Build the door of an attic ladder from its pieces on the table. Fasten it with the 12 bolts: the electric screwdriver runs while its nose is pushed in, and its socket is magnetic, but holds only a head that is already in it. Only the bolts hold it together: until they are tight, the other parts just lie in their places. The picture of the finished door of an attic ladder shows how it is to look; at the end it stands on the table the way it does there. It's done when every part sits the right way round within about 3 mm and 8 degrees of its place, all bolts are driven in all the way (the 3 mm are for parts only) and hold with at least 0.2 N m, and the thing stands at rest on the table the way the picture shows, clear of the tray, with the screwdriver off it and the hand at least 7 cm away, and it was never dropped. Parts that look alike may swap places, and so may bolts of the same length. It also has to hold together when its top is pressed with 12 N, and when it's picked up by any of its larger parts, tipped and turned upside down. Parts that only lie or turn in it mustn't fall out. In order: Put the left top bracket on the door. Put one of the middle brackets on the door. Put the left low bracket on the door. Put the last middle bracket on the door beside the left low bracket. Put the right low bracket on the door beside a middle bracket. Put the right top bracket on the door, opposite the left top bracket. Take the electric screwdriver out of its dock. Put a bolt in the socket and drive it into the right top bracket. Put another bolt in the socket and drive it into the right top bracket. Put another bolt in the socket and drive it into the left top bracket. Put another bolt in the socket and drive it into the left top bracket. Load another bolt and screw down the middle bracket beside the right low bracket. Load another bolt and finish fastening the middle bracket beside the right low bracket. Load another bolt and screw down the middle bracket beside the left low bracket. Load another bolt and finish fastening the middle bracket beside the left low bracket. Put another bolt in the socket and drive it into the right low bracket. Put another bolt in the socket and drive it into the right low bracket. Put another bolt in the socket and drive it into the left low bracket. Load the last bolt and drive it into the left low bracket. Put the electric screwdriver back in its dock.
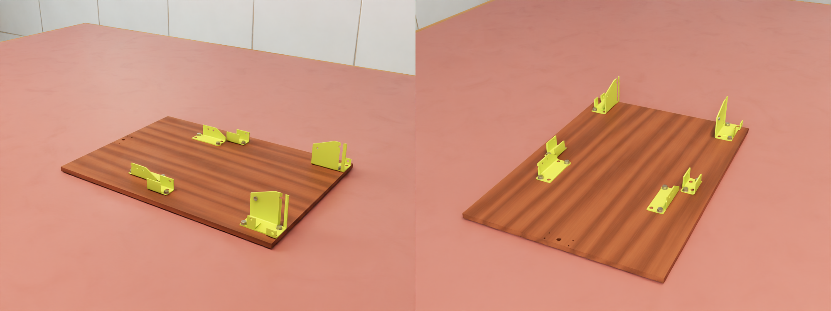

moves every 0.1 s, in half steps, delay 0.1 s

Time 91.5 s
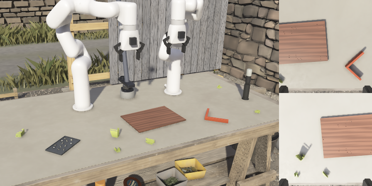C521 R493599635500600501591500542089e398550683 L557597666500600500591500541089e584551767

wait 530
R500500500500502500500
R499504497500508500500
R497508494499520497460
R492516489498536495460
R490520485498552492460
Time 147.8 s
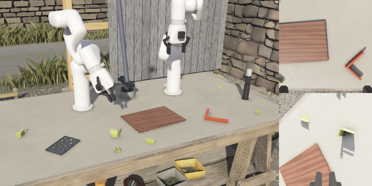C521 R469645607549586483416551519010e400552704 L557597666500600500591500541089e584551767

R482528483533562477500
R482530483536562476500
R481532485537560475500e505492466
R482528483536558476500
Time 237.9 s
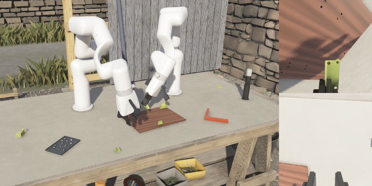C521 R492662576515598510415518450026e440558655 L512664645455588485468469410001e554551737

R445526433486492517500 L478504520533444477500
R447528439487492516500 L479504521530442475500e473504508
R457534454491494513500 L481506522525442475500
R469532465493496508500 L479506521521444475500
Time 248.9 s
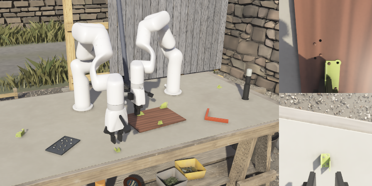C521 R478674559500600500418500443026e444565646 L503684655501600500550500413009e529561735

R499530502 L501500498
R499536502 L501498498
R500532500 L501492498
R500526500 L500480500
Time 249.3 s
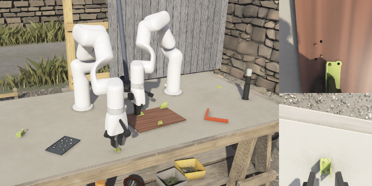C521 R478680559500600500418500443026e446567644 L503683654501600500550500413010e529561735

R498520499 L498466499
R499512497 L500458500
R498508499498500499482 L500454500
L500460500
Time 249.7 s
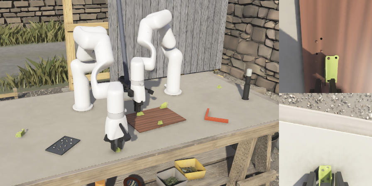C521 R478684559500600500418500443026e446568643 L503676654500600500550500413010e534557738

R502500501500500500500 L500472500
hold
R500500500 L500496500
hold
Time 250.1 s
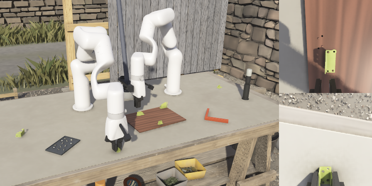C521 R478684559500600500418500443016e446568643 L503671654500600500550500413010e536556739

hold
hold
hold
hold
hold
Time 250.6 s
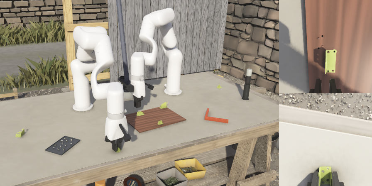C521 R478684559500600500418500443016e446568643 L503671654501600500550500413010e536556739

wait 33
R500496500 L508498498
R500492500 L520496493
R502480501 L544496486500498500500
R503468504 L564496483503496499500
R509454512500506500500 L585496478503496499500
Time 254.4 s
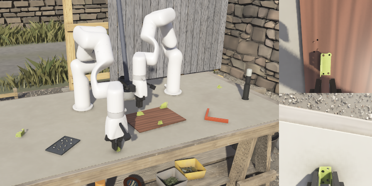C521 R478682559500600500418500443016e445566644 L509671653501600500551500414010e539555738

R517448523500514500500 L595494477500496500500
R533452543500522500500 L600494475500494500500
R546458557502528501500 L602494476
R554470571502534501500 L602494481502496501500
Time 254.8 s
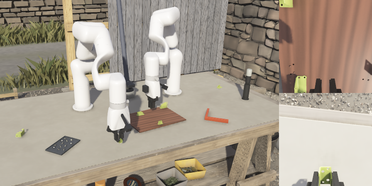C521 R483672566501600500412501453016e444561652 L529670648501600501553501415010e545554736

R557478579500540500500 L606496486e520496493
R554490585499542502500 L600498496500496500500
R554496589502544501500 L605498501
R553498591502544501500 L606500506500494500500
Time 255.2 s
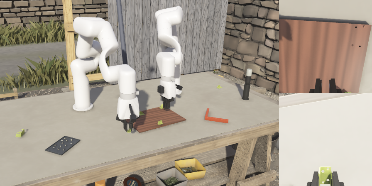C521 R495668582500600499402500480016e443556662 L551669645500600502556501417010e551552734

R547500590500544500500 L602502510
R548498595500544500500 L606500511498496499500
R540500597500544500500 L605500512498496499500
R534500596500544500500 L598500517
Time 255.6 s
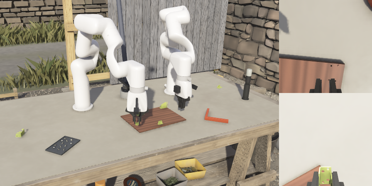C521 R505668602500600500401500513016e441553669 L572669647500600501558501418010e557551734

R531502597500542500500 L598500525501496498500
R527500600500542500500 L597500535499496497500
R523500599500544500500 L595500543e539492521
R519500602502546501500 L596502550498496499500
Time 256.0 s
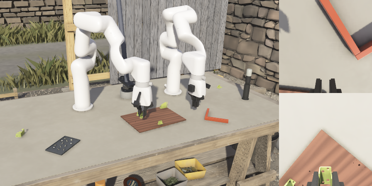C521 R511667622500600500409500542016e437551675 L592669653501600501560500420010e564550736

R515502602502544501500 L589502549
R512500603501544498500 L590502552499496497500
R509500608500544500500 L592500553
R508502598500542500500 L589500554499496497500e546500537
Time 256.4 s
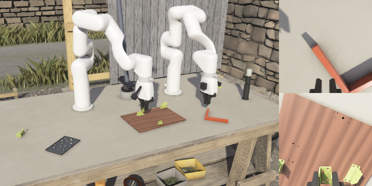C521 R514668643500600500428500569016e432549680 L612669664502600500562499421010e576549744

R506508592502538501500 L585500556499498497500
R501516576502532501500 L581500565500498496500
R502518558501524498500 L578498575500496496500
R501520530500514500500 L567498581500496496500
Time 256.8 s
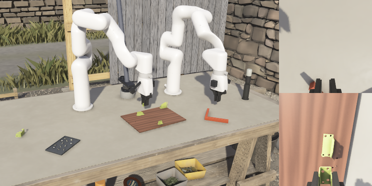C521 R515670661500600500447500585016e431549682 L630669677504600500563497422010e583549753

R500520512 L563498585500498496500
R501514503 L561500588501498494500e511510568
L558500589501498494500
L554500592503498495500
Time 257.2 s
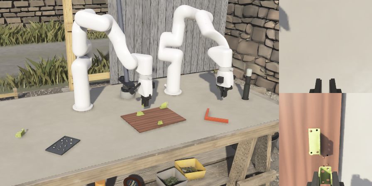C521 R515673664499600500451499587016e433549682 L643669695508600500564495423010e586551767

L554498592502498496500
L546498591502498496500e485510549
L538498596503496495500
L527500597506498494500
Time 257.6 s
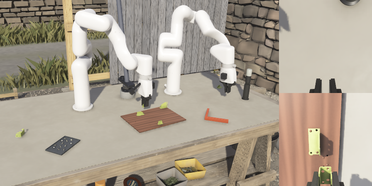C521 R515673664499600500451499587016e433549682 L653668714511599501565494424010e582553778

L520500600506498494500e467512548
L516500603506498494500
L515498602506496494500
L508498601507498495500e456514535
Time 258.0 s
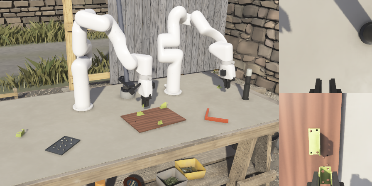C521 R515673664500600500451499587016e433549682 L657668735515599504566493425010e574556787

L504496605508498498500
L494498606510498499500
L488498605511498497500e439516523
L482502600511498497500
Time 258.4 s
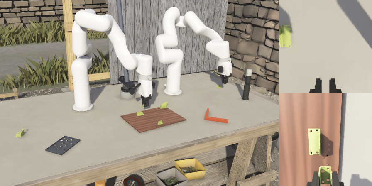C521 R515673664500600500451499587016e433549682 L657668757517598510567496426010e563559794

L484504596510496499500
L484514578507498499500e468506500
L493520558505498498500
L497524535
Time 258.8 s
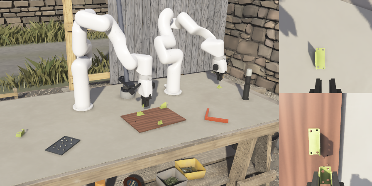C521 R515673664500600500451499587016e433549682 L654669775519597516568499427010e555561794

L503520515503500499500
L503514506
hold
hold
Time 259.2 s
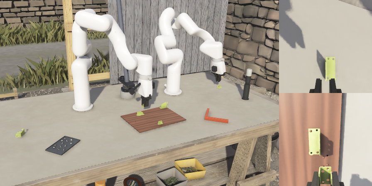C521 R515673664500600500451499587016e433549682 L655673779519597517568500427010e558560793

hold
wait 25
R500504500
R498510499
R498518499
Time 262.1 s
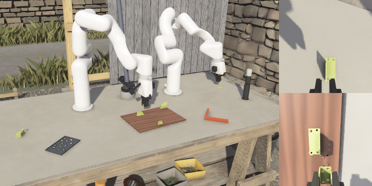C521 R515674664499600500451499587016e434550682 L655673778519597518568500427010e558560793

R498524499
R499526502
R499520502
R500514500
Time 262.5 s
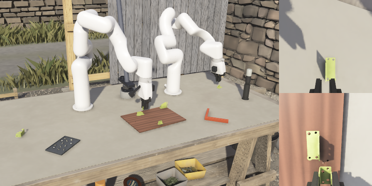C521 R515678664499600500451499587016e438550682 L655673778519597518568500427010e558560793

R499512497
R498512499
R500510500
hold
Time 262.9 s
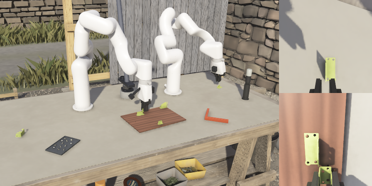C521 R514681664499600500451499587016e439551681 L655673778519597518568500427010e558560793

R502504501
R504504502
hold
R502504501
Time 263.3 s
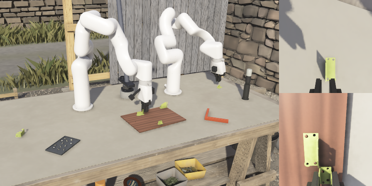C521 R515682664499600500451499587016e440551681 L655673778519597518568500427010e558560793

hold
R500506500
R497506501
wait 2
R497506501
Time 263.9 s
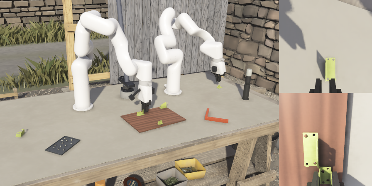C521 R515682664500600500451500587016e440551681 L655673778519597518568500427010e558560793

hold
hold
hold
hold
hold
R499504502
R501502503
hold
hold
hold
hold
hold
R499504502
hold
hold
R499506502
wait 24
R499504502
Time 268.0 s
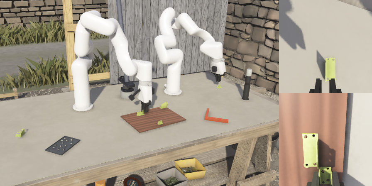C521 R515682664499600500451500587016e441551681 L655673778519597518568500427010e558560793

hold
hold
hold
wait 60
R500502500500500500515 L500504500
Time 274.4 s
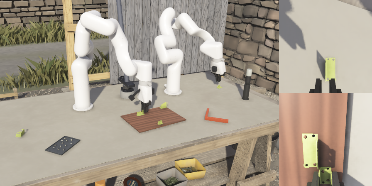C521 R515682664500600500451500587016e441551681 L655673778519597518568500427010e558560793

R500502500500500500510 L502510501
L504518505
L506528506e533496498
R500498500 L506534506
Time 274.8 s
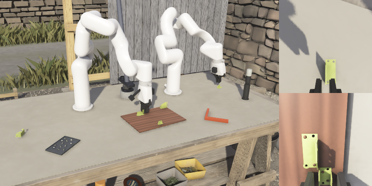C521 R515683664499600500451500587025e441551681 L655677779519597517568500427010e563559792

R500494500 L506532506
R500486500 L506524506
R500472500 L503522504
R500460500 L504516502
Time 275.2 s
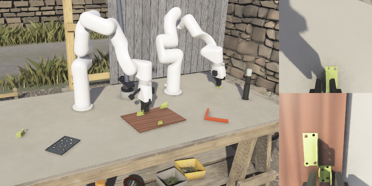C521 R514680664499600500451500587026e438551681 L656683780519597518568500427010e569559793

R502454501 L504508502
R500458500 L502504501500500500490
R500466500
R500480500
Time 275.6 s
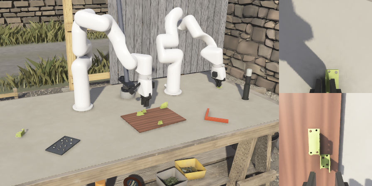C521 R515671664500600500451500587026e432549682 L657684780519597518568500427002e571559793

hold
R500498500
hold
hold
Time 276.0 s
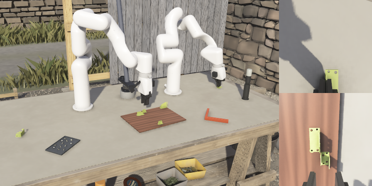C521 R515670664500600500451500587026e431549682 L657684780519597518568500427001e571559793

hold
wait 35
R496500498500502500484 L500498500
R490500490500506500500 L500494500
R476498478500512500500 L501486498
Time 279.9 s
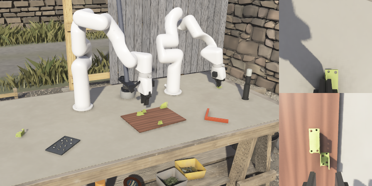C521 R514670663499600500452500588021e430549682 L657683780519597518568500427001e570559793

R459496459501518498500 L499474497
R443494446501524498500 L496462491
R429496434500532500500 L490454476500504500500
R429496434499534502500 L481456455501506503500
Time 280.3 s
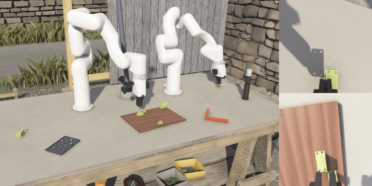C521 R503669653501600500468500595010e422548682 L656676778519597517568500426001e563558791

R421498429499536502500e451500498 L470462433503508504500e455512512
R420498431500534500500 L462470415503510504500
R417500431500536500500 L458476406503510504500
R417500431500536500500 L458478402500512504500
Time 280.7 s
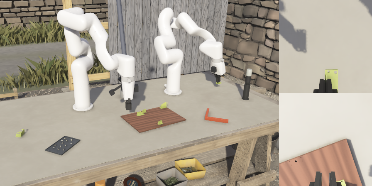C521 R486669638501600500494500600010e412548683 L649669762519597517563502422001e555560793

R418500434499534502500 L460486403499514506500e510508515
R415500435499536502500 L461490401501516507500
R412500440499538502500 L461494401502518505500
R412498445500536500500 L464496405502518505500
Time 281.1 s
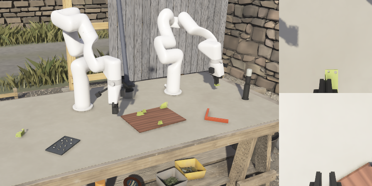C521 R468669625500600500519500598010e406548686 L641667742517597516554505416001e559560794

R410498444500536500500e481504510 L462498404501520507500
R409500445501536503500 L459496404501522507500
R411498446499536502500 L454496409501526507500e549488481
R407498449499538502500 L446498408500530509500
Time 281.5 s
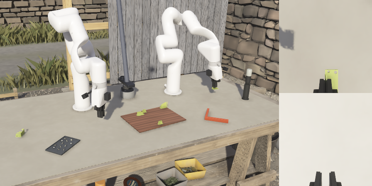C521 R449669613500600501545499589010e404549688 L632666722515598515539508408001e569557790

R407498453500536500500 L438498413501532510500
R403498456500536500500 L434498413500536512500
R398498457499538502500 L431498414499538511500
R401500464499536502500 L433500419499538511500e537488459
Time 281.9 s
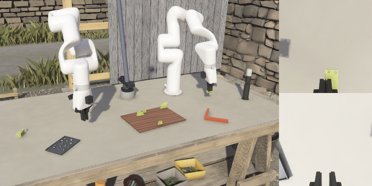C521 R429668604501600501567499575010e405549688 L618666704512599512514511402001e577554783

R398500462499538502500 L431500418501542510500
R400500466500536500500e507498479 L432498421500544512500
R401498468500536500500 L429498422498548512500
R395496472499536502500 L427498421497554514500
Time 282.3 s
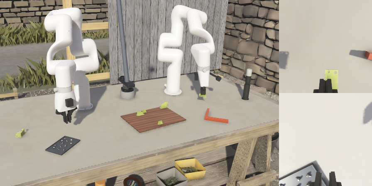C521 R408668597501600500584499554010e406548684 L603665687508599510482511402001e582551771

R396498477499536502500 L429500422498558512500
R398498478500536500500 L431500423495560513500e502492439
R393498478500536500500 L426500423495564513500
R393498478499536502500 L425498424493564512500
